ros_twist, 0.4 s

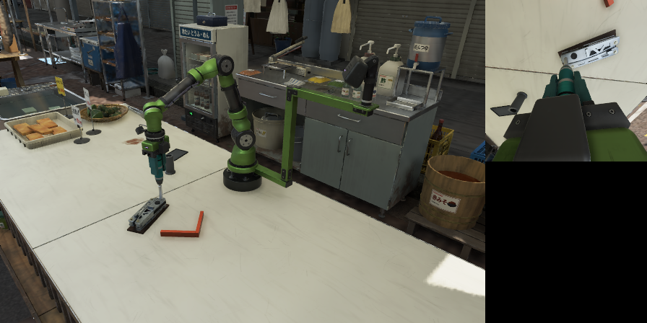R 367 -65 169, 1 -1 -100, 95 31 1, 31. Camera 954 982 785, -62 -64 -45, -72 69 1

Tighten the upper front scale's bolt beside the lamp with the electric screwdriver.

twist: {linear: {x: -0.001, y: -0.003, z: -0.002}, angular: {x: 0.00, y: 0.00, z: 0.00}}
gripper: {position: 0.000}
